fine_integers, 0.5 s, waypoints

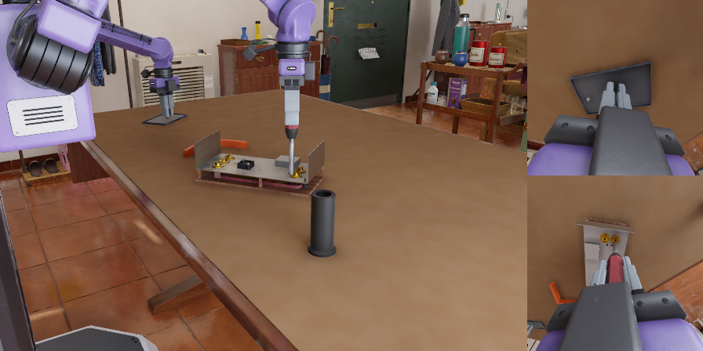R 511 -246 922, 0 0 -100, -54 -84 0, 28. L 478 522 789, 1 -4 -100, -95 -30 0, 8. Base. Camera -7 -1072 1155, 45 82 -35, 88 -48 -2
51068,-24639,92205,-30143,8844,-14,2827,47820,52181,78859,25138,-18421,446,810,0,0,0

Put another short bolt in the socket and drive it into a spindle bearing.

51103,-24637,93561,-30138,8845,21,0,47896,52153,78827,25134,-18418,423,905,1,-1,1
